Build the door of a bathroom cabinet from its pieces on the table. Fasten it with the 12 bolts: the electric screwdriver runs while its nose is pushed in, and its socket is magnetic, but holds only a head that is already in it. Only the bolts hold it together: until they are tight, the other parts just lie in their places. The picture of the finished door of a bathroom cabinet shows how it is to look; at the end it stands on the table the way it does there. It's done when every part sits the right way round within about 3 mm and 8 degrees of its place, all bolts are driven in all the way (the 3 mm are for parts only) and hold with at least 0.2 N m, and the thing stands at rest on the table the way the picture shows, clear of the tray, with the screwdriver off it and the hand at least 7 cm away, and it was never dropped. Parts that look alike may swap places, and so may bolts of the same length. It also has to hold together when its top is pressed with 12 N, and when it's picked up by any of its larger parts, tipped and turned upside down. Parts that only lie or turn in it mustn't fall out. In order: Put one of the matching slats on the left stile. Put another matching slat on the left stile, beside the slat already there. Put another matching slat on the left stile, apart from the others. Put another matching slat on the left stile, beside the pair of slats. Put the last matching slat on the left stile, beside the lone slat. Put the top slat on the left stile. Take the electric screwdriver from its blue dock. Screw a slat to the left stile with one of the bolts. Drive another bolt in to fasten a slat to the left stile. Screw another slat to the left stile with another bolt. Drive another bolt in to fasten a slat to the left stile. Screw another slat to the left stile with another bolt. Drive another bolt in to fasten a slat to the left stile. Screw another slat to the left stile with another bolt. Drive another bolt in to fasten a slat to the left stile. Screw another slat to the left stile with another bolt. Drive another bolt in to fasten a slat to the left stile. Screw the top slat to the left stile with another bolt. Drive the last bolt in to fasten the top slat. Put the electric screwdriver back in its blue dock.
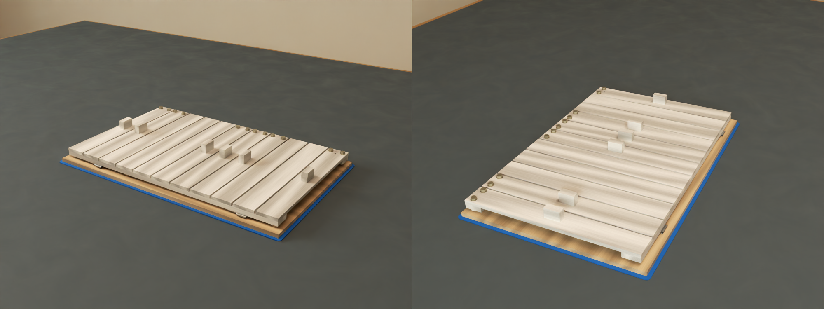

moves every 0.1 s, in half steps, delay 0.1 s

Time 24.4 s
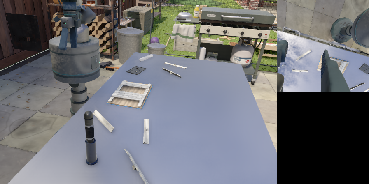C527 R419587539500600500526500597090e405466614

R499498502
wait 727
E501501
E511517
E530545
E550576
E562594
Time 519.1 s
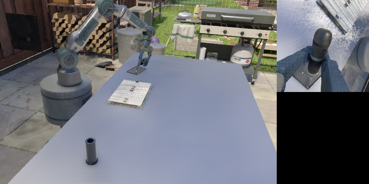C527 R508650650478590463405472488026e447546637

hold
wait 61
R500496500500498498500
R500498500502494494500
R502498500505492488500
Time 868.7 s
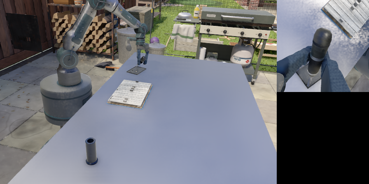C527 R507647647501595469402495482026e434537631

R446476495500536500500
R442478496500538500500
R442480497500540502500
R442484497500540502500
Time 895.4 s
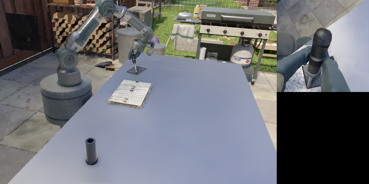C527 R494653688456588516584534542026e448548639

R485496493492480528500
R489498495494484523500
R494500495
R498500493
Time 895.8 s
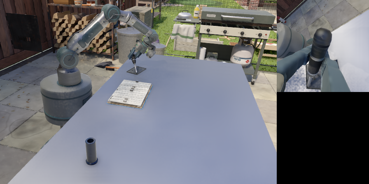C527 R492653687439579506571550550026e455557643

R499498492
R504498493501504493500
R507498495505512481500
R510498498507518472500
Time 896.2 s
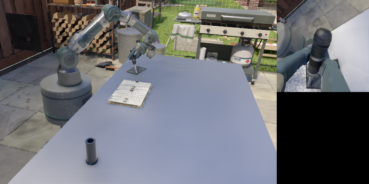C527 R492654686442581508573548549026e456557643

R510498500507520468500
R512498501507520468500
R510496499507518469500
R510496499507518472500
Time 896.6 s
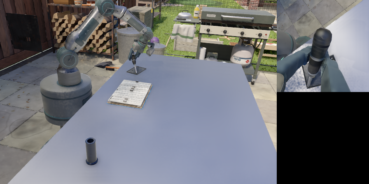C527 R495654687462591520588528540026e447547638

R511496501505518471500
R511496500506518472500
R511496500507518472500
R509494499507516473500
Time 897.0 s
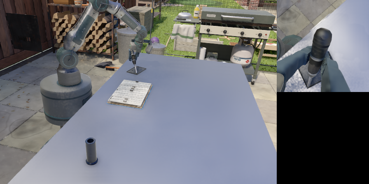C527 R497653687484595527596508528026e438540634

R509494498507516475500
R507494498506516475500
R507494497507516475500
R503492496505512481500
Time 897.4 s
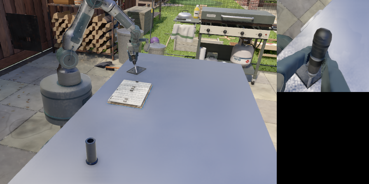C527 R499653687505595532598490517026e430534631

R500492496
R498492496
R498490496
R499488494
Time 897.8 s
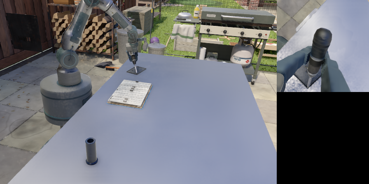C527 R500652687512593534598483513026e427532629

R499488494
R498488496
hold
R496490498
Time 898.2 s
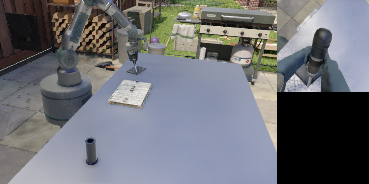C527 R500651686512593534598483512026e426532629

R496490502
R495486508
R495482510
R495476510
